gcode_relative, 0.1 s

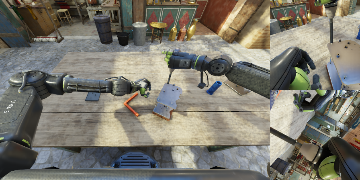R 562 -185 289, 95 15 -28, -17 98 -6, 0, tips 14 42 122, 21 48 125, 4 45 122, -12 47 122, -27 89 109. L 448 -85 142, -6 -56 -83, -94 31 -14, 5, tips 18 -32 106, 18 -61 108, 6 -43 74, -10 -41 66, -21 -40 59. Base. Head 0 50. Camera 100 -1 581, 64 0 -77, 0 -100 0

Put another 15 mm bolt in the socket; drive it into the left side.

T1 G91 G1 X-7.1 Y-1.8 Z0.9
T2 G91 G1 X0.0 Y0.0 Z0.0 A0.0 B0.0 C0.0 S4.6
